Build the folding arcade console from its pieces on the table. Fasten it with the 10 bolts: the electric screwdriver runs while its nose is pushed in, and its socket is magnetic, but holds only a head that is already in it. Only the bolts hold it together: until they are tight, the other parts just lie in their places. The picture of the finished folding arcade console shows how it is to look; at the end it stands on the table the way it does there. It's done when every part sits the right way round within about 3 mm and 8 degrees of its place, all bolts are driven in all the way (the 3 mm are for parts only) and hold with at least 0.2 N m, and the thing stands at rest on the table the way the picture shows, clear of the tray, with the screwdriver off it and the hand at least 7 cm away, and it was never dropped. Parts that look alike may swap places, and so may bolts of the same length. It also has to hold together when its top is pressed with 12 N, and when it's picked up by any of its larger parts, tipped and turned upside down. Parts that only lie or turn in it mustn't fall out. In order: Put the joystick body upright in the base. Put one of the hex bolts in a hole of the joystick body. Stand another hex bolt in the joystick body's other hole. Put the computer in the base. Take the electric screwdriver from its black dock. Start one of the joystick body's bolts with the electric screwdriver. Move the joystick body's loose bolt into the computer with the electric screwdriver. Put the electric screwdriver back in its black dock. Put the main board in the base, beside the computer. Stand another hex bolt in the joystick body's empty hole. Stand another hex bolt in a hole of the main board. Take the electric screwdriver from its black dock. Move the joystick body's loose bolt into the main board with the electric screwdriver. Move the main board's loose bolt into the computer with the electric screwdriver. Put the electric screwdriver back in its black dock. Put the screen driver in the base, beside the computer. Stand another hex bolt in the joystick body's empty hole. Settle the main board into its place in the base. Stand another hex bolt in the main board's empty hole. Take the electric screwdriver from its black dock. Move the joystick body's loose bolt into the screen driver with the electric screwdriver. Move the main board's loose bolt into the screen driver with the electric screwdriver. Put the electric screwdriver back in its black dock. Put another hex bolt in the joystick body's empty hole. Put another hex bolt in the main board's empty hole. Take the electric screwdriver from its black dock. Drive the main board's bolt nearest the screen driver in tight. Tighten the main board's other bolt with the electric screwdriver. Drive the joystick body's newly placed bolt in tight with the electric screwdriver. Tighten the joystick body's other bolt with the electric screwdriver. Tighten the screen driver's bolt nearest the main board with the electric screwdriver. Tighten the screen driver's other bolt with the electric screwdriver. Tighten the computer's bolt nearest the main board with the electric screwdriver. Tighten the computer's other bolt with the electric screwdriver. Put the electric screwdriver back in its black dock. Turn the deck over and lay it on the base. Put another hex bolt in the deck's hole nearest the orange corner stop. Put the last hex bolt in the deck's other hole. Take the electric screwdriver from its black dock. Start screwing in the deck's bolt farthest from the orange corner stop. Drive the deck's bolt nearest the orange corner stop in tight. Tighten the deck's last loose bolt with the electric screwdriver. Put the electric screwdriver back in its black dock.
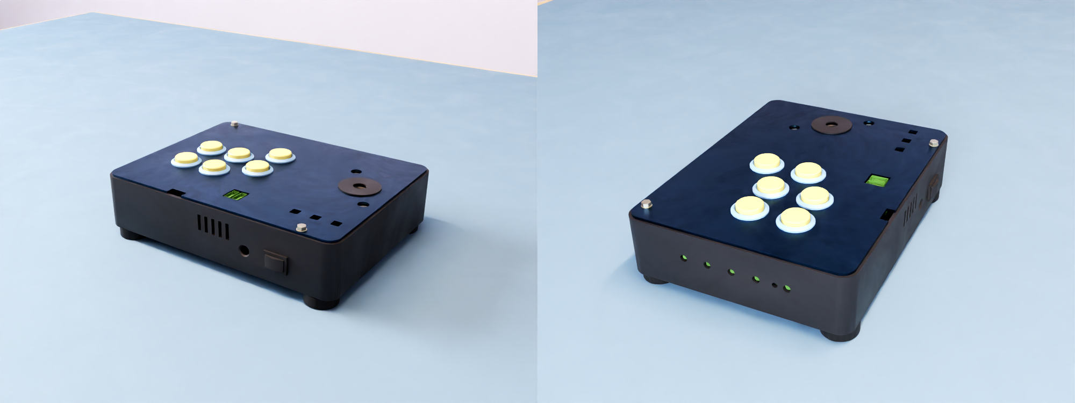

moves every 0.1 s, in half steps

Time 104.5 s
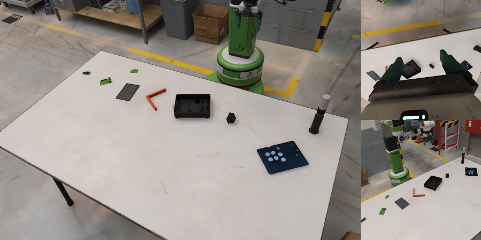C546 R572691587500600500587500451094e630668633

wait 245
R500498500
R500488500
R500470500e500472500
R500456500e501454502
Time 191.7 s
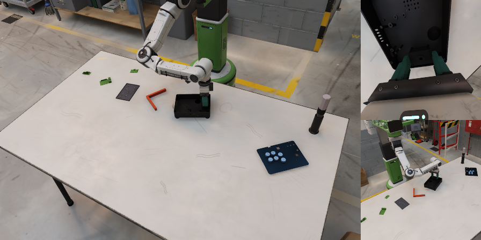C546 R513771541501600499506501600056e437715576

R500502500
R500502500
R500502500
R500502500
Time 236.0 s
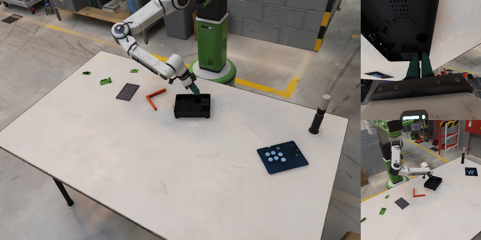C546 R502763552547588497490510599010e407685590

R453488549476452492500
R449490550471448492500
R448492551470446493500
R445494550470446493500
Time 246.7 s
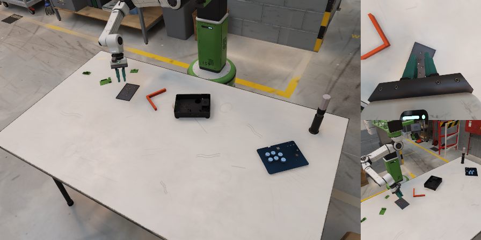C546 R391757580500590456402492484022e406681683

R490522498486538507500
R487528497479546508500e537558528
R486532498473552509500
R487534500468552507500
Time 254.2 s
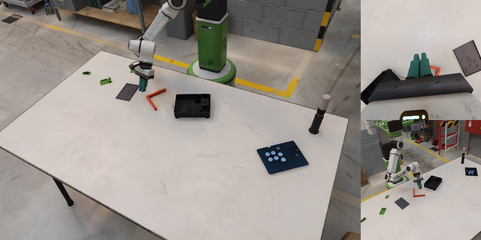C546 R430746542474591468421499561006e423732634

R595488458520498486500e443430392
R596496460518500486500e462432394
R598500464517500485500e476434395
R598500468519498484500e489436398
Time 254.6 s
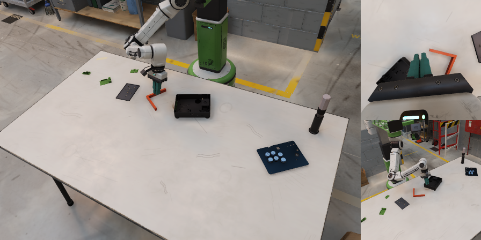C546 R451745534484597481420498561006e414717611

R598504473519498484500e498438403
R599508479519498484500e508442411
R598514486519500484500e517446418
R600518490519500484500e523450421
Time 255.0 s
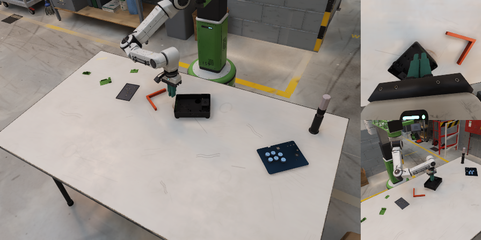C546 R472747530494600495420498560006e415704591

R600524494519498484500e527454426
R600528499519498484500e540476437
R598532504519500484500
R599538510518500482500
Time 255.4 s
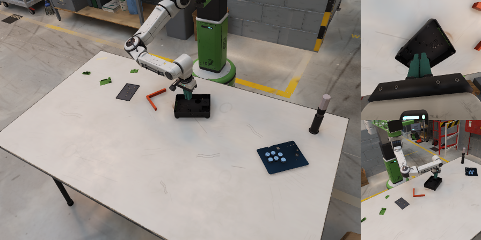C546 R493753530506599510420499559006e424699577

R594536513519500484500
R588532514517500485500
R575528511513500487500
R560524508511500490500
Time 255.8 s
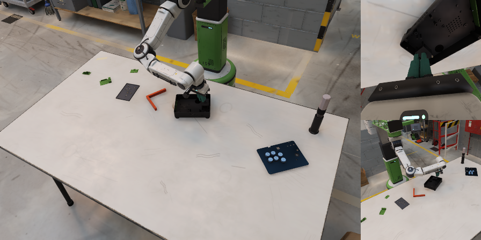C546 R511760532516596521419500559006e436707571

R538522505506500495500
R520520503503500496500
R507516501
hold
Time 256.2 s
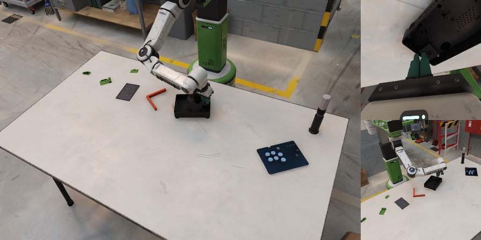C546 R515764533518596524419500559006e440709570

hold
hold
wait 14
R501506502
R501518502
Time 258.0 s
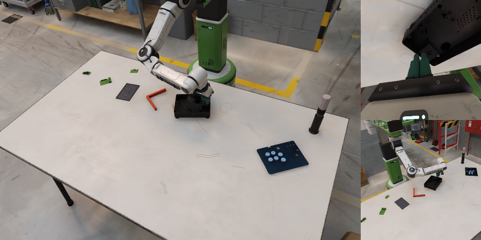C546 R515764533518596523419500559006e440710570

R500526500
R500524500
R500518500
R500510500
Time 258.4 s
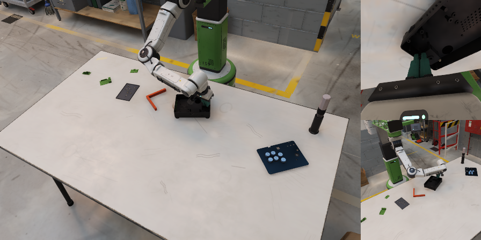C546 R515769533518596523419500559006e441711571

R500506500
R500504500
hold
R499502498
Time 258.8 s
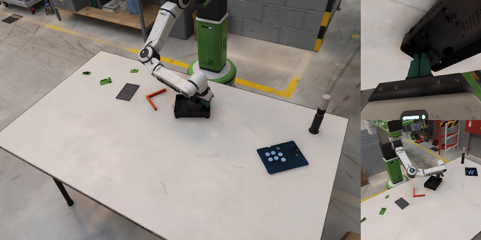C546 R515770533518596523419500559006e441712571

R499502498
R500502500
hold
R498502501
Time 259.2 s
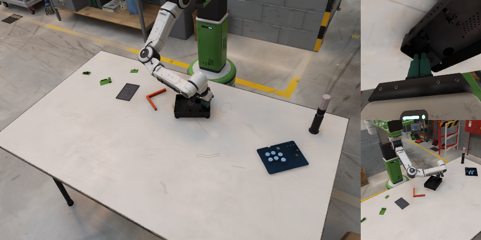C546 R515771533518596523419500559006e441712571

hold
hold
R500500500
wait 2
R500498500500498500505
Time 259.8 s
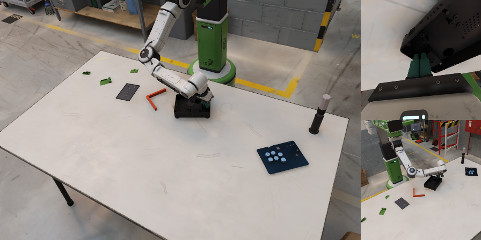C546 R515771532518596523419500559006e441712572

R500498500500500500504
hold
R500500500500500500500
hold
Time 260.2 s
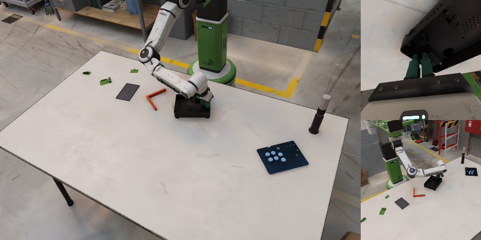C546 R515771532517596524419500559010e441712572

hold
hold
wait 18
R501492502
R499478503
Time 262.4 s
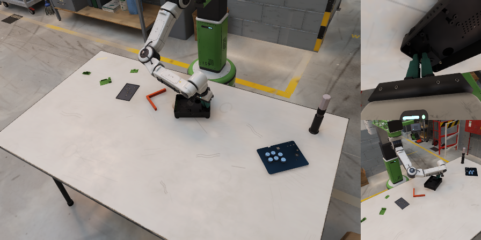C546 R515770533517596523419500559010e441712571

R486466507500502500500
R467462519499504503500
R448470531499506503540
R434484538499506503540e444506549
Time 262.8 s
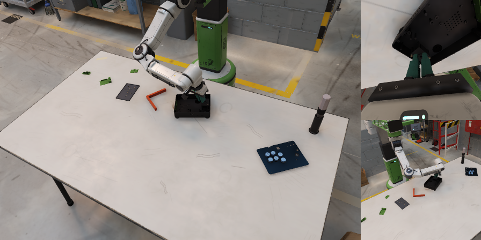C546 R506763537517596522421500562010e434710575

R422498542498508505540
R414504546498510505540
R408502549498510505540
R406502550498510505535
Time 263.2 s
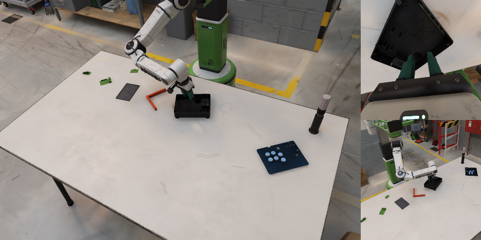C546 R488764547515597519426498567038e420711590

R407502552498508505500
R409504551498508505500e451494590
R409504551498510505500
R408502553498510505500
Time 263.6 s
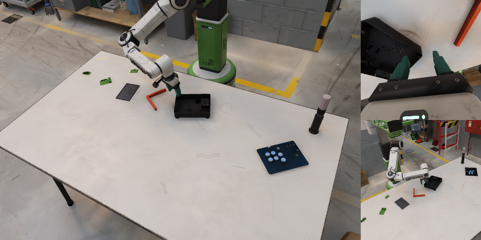C546 R468765558513598516431497572060e409709610

R406502554498510505500
R409504551498510505500
R411504550498510505500e477484592
R411502550498510505500
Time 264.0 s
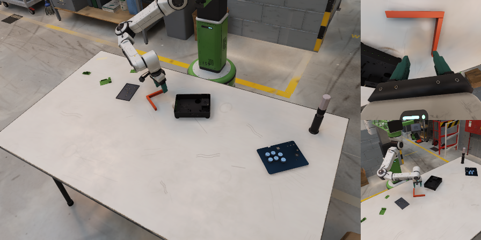C546 R449765569510599513437496577060e402705630

R409502551498510505500
R409502551497510504500
R409506551497510504500
R408506549497510504500e506480582
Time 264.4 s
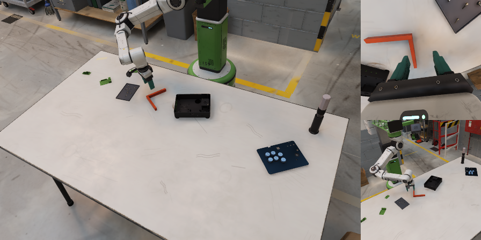C546 R429766580508599510443496582060e400699650

R408504549497510504500
R406504550498510505500
R407504552498510505500
R408504553496510504500
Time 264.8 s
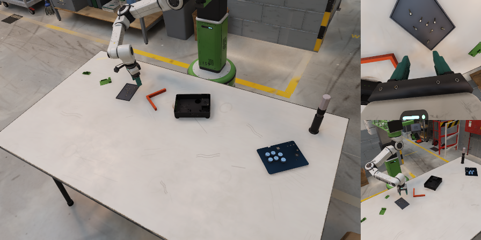C546 R409767591506600508449496586060e402694666

R408502553496512504500e519486560
R407502552497512504500
R407502552497510504500
R408502553496510504500
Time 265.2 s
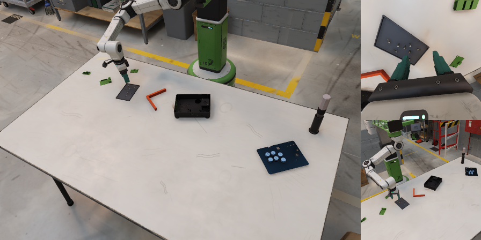C546 R389768602504600505456498590060e405691676

R410502552496510504500
R413502549496510504500e512498523
R416502547497510504500
R423500543497508504500
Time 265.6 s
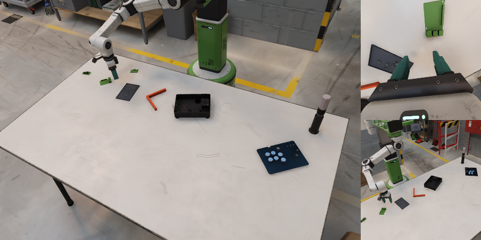C546 R370769613502600502463499593060e408690682

R430502538497508504500
R438506533497508504500
R455510523
R479514511499502503500
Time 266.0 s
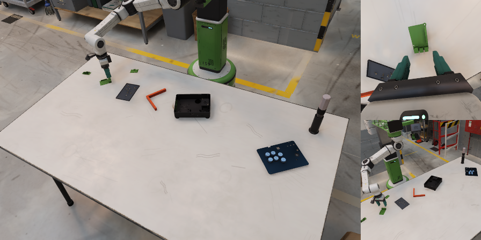C546 R359770619501600500467500594060e408690682

R495514503
R498508501
hold
hold
hold
